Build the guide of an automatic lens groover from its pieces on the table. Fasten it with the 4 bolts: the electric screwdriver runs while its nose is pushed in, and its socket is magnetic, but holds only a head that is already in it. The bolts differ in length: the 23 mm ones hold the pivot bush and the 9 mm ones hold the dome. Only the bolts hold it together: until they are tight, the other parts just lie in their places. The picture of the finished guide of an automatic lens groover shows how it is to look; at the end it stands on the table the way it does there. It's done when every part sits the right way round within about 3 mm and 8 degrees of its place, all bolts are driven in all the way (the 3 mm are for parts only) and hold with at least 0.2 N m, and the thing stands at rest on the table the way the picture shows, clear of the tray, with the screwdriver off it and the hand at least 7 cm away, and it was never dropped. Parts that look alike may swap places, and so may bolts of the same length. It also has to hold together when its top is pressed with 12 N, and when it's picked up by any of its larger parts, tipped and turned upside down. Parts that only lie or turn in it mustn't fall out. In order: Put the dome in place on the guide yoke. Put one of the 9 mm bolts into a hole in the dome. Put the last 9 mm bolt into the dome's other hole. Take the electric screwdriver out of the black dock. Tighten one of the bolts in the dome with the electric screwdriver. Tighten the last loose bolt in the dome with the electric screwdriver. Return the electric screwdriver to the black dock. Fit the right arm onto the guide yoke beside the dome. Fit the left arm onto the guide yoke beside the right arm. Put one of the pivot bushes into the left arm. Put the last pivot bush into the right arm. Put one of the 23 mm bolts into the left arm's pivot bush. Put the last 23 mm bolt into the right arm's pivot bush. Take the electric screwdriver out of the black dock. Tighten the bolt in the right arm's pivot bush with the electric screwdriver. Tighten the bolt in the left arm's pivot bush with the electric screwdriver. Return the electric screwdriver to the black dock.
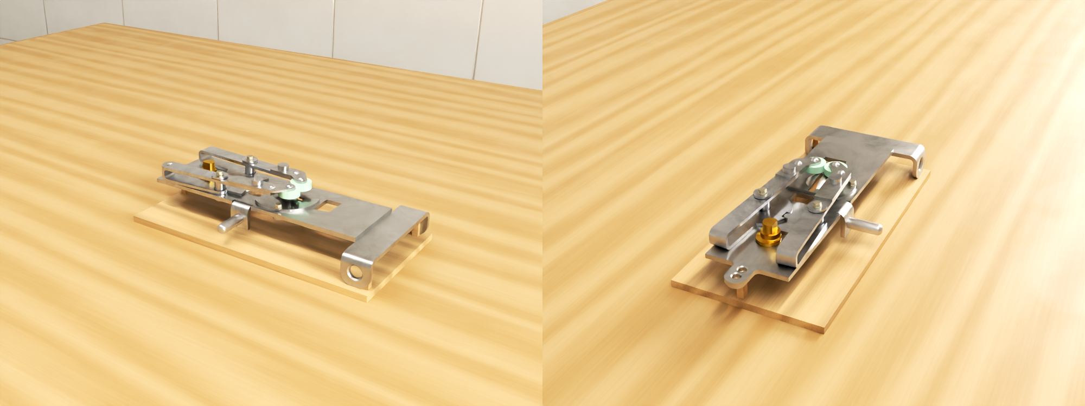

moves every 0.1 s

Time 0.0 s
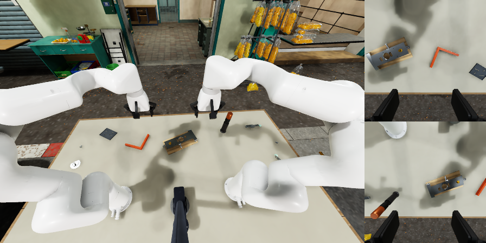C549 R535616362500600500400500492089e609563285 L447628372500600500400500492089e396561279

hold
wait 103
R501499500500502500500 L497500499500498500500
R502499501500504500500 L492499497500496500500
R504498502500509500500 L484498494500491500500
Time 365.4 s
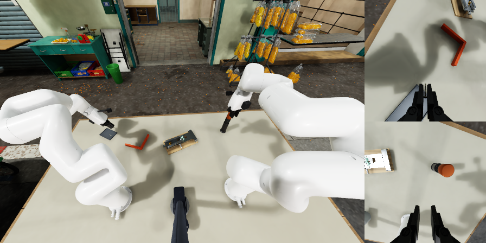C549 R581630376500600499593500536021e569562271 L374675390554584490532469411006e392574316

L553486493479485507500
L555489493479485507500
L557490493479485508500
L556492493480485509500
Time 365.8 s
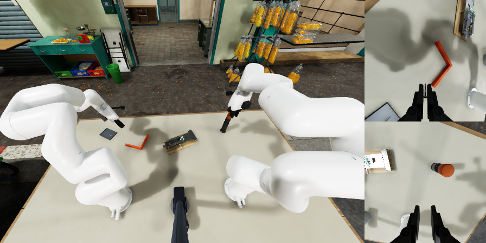C549 R581630376500600499593500536021e569562271 L397670388548584477554450432006e402569314

L555494492480485510500
L555495493481485510500
L556496493481485511500
L556498492481485511500
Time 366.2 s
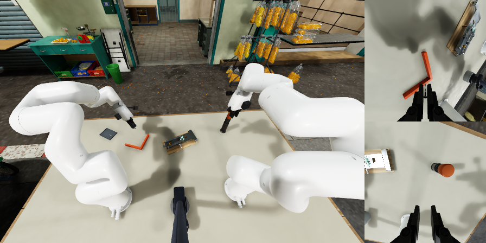C549 R581630376500600499593500536021e569562271 L416668385544583465572445458006e409568314

L555499491482486512500
L553500491482486512500
L558501491482486513500
L556502492483486514500
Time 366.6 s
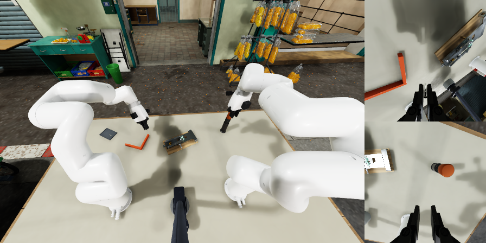C549 R581630376500600499593500536021e569562270 L443668381537578450588453492006e415569318

L556503492483486515500
L557504491483487515500
L555507491484487515500
L556507493485487516500
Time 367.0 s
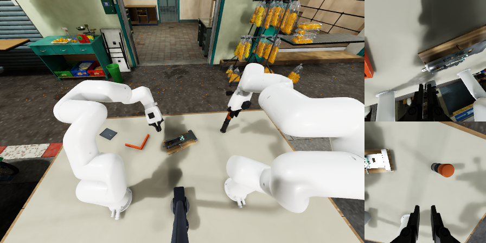C549 R581630376500600499593500536021e569562270 L463669378532573440595472516006e423575325

L547510494486489514500
L537512494488491512500
L527515496491493509500
L521515496494496507500
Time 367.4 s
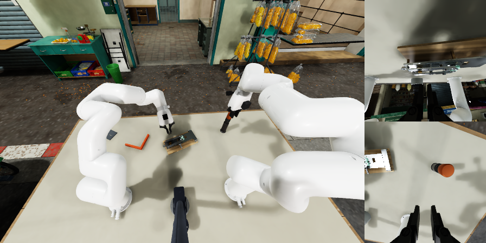C549 R581630376500600499593500536021e569562270 L483674375528566430594497534006e430583332

L511515499497498504500
L505513500
L500510501500499500500
L500506500
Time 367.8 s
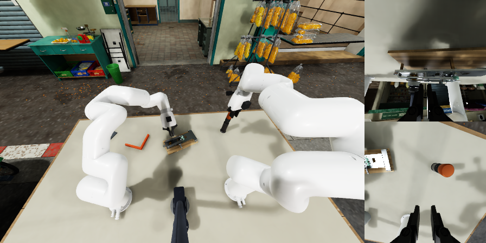C549 R581630376500600499593500536021e569562270 L486680375527565429593501536006e432586335

L500503500
hold
hold
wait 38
L500502500
